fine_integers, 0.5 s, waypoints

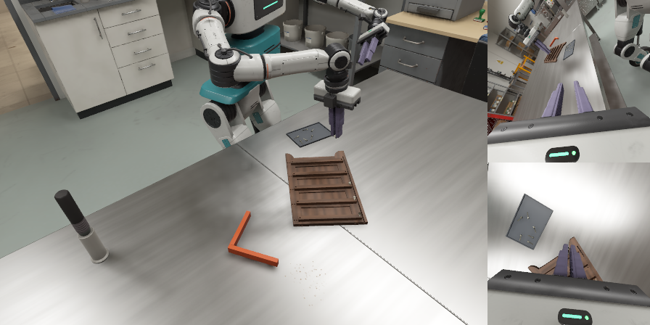R 522 -231 92, 6 10 -99, 99 -16 5, 6. L 439 282 124, 10 -91 -41, -77 19 -61, 27. Base. Camera 798 -1084 703, -48 61 -64, 82 56 -8
52221,-23143,9235,-23577,-20106,-1824,599,43886,28161,12382,10769,-20924,14297,2693,0,0,0

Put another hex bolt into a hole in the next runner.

57444,-28333,8408,-25071,-22460,3618,0,43905,28180,12369,10766,-20923,14294,2693,1,-3,0
